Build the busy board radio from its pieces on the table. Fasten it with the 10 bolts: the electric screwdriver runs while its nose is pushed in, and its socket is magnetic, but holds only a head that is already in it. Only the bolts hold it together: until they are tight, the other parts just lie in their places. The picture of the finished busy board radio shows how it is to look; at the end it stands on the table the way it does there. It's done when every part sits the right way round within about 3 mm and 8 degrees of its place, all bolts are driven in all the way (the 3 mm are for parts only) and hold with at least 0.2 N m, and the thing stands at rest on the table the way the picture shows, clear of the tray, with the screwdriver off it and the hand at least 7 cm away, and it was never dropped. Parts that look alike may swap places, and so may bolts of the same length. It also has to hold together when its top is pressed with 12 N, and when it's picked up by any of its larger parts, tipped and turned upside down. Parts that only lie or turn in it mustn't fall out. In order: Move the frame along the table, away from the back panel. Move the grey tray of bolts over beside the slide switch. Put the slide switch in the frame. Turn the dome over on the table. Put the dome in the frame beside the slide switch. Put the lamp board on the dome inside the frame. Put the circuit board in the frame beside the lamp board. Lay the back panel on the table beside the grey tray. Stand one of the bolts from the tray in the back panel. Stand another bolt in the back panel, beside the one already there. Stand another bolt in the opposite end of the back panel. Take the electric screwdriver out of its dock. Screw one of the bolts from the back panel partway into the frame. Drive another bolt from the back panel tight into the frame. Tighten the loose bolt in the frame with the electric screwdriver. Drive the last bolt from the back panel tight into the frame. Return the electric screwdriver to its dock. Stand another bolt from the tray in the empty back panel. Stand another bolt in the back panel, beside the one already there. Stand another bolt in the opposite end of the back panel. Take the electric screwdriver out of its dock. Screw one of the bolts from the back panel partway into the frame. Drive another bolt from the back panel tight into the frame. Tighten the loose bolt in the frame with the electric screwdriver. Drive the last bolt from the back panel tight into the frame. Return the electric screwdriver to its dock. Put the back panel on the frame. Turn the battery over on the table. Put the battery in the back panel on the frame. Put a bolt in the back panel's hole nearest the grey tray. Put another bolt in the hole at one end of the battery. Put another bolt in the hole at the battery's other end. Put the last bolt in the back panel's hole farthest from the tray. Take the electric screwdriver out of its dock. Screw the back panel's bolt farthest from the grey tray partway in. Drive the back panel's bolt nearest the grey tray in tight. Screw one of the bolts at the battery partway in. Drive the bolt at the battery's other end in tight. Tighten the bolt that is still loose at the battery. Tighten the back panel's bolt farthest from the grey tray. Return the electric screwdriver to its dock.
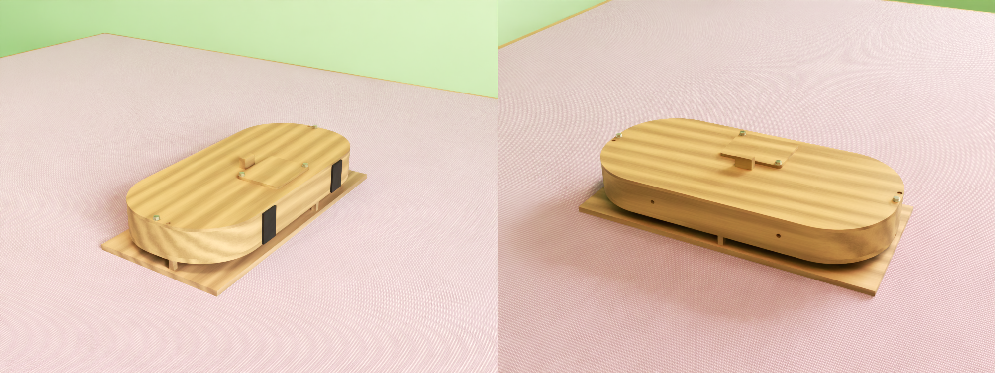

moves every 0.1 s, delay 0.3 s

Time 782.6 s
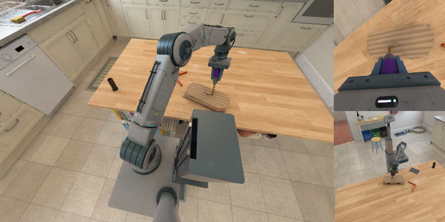C559 R580620390510596474419523554034e507552341 E420558

R498487505504500502500
R497484510508501503500
R494482515511501504500
R493488519512501505500
R493496520511500504500
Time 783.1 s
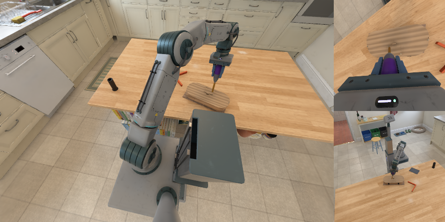C559 R579613392507598481419517556034e507549338 E420558

R495500515508500503500
R496500509505500502500
R498499504503500501500
R500499501
hold
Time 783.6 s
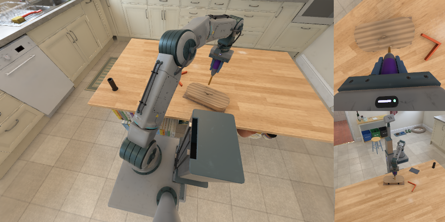C559 R577610399501600497418502558034e509548336 E420558

hold
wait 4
R500500500500499500500
R499501499500496500500
R499504499500492500500
R499506499500487500500
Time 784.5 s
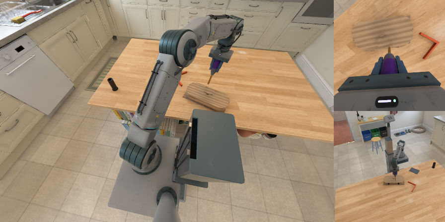C559 R577610399501600498418502558034e509547336 E420558

R499508499500485500500
R499509498500486500500
R499508498500490500500
R499508499500495500500
R499506500500498500500
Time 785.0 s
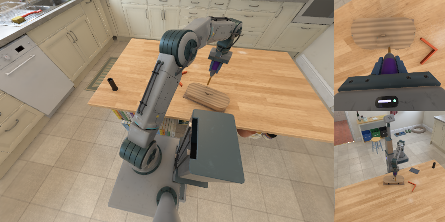C559 R576614400501600498409502541034e509547335 E420558

R499504500
R500501500500505500500
R500500500500515500500
R500500500500524500500
R499500500500530500500
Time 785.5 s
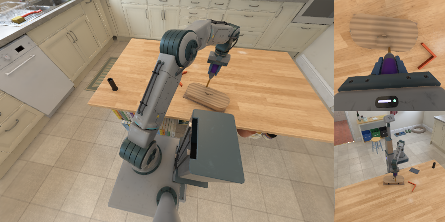C559 R575617399501600498406502534034e509547335 E420558

R499500500500533500500
R499500499500534500500
R500499499500534500500
R500499499500534500500
R500500500499534500500
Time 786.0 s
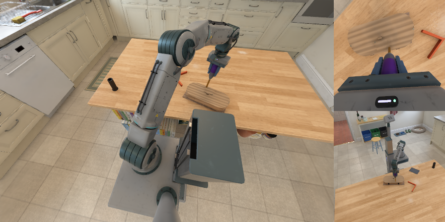C559 R577617398500600498433502574034e507548338 E420558

R500500500499534500500
hold
R499500500500496500500
R499500499500477500500
R500500499500468500500
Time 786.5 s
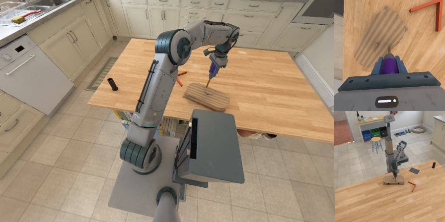C559 R578617396499600499482501598034e505550340 E420558

R500500499500466501500
R500500499499466501500
R500500500499467500500
R500499500500469500500
R500499499500477500500
